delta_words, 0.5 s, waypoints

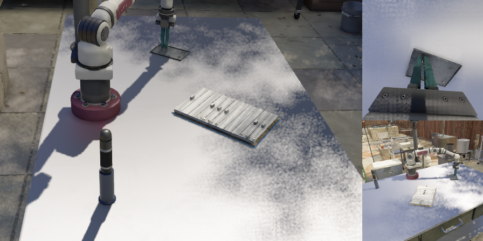R -12 910 1938, 0 100 0, 98 0 -18, 6. Camera 925, 4 56 83, 100 -7 0

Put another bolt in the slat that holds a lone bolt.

R left 2 up 15 near 5 ccw 17 close 6
